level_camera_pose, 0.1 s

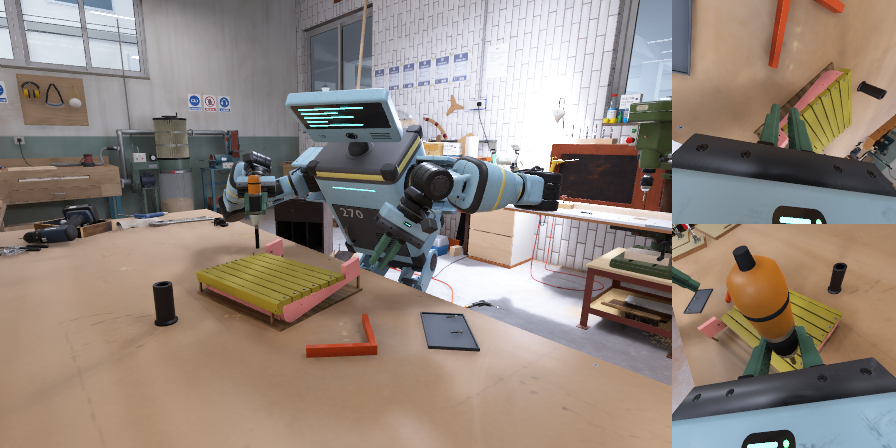R -227 194 1059, 11 56 -82, -99 0 -14, 35. L 93 265 805, -52 85 1, -85 -52 -6, 13. Base. Camera 1153, 0 22 98, 100 0 0
R443548515511556418401500486035 L523566451448585501415448494013 B500500500

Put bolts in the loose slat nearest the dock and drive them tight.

R443549515511556418401500486000 L528567449445584498417446510013
